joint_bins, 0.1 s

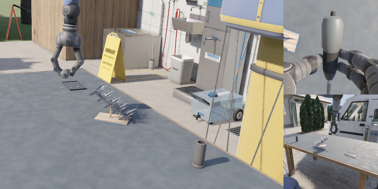R joints 73 58 -92 92 -68 -10 150, 769 -459 212, 9 5 -99, 88 -47 6, 25, tips 0 -25 176, 15 22 178, -15 23 177. Torso joints 946. Base. Camera 1359 998 657, -54 -78 -32, -84 54 8

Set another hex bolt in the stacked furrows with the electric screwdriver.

123 134 134 138 137 127 149 17 128 128 128 128 128 128 128 128 128 128 128 128 128
